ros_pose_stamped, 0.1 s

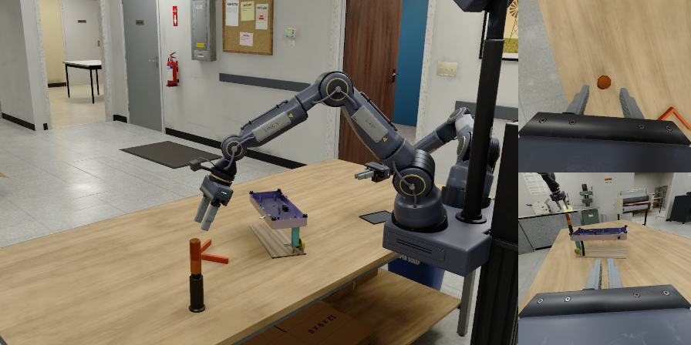R 536 -205 187, 26 96 -11, 97 -26 -1, 10. L 414 690 264, 15 39 -91, 94 -35 1, 52. Base. Camera -645 1482 793, 70 -66 -28, -69 -73 1
right_pose: {position: {x: 0.5358, y: -0.2053, z: 0.1871}, orientation: {x: -0.594, y: -0.452, z: -0.527, w: 0.407}}
right_gripper: {position: 0.0097}
left_pose: {position: {x: 0.4144, y: 0.6902, z: 0.2640}, orientation: {x: -0.802, y: -0.559, z: -0.176, w: 0.119}}
left_gripper: {position: 0.0520}
base: {forward: 0.0000, left: 0.0000, turn_left: 0.000}

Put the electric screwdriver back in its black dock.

finished: true
